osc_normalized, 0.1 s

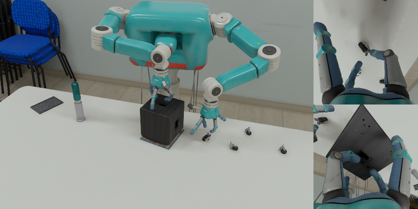R 439 31 959, 0 0 -100, -34 -94 0, 34, tips 0 -25 112, 75 0 122, 0 23 111, -75 0 122. L 441 250 828, 0 0 -100, -74 -67 0, 30, tips 0 22 123, 95 0 110, 0 -21 123, -95 0 110. Base. Camera 1586 237 1693, -82 -16 -55, -19 98 -1

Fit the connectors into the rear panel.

[0.002, 0.009, -0.012, 0.000, 0.000, 0.000, 0.70, 0.000, 0.000, 0.000, 0.000, 0.000, 0.000, 0.000, 0.000, 0.000, 0.000, 0.000, 0.000, 0.000, 0.000, 0.000, 0.000, 0.000, 0.000, 0.52, 0.000, 0.000, 0.000, 0.000, 0.000, 0.000, 0.000, 0.000, 0.000, 0.000, 0.000, 0.000, 0.000, 0.000, 0.000]
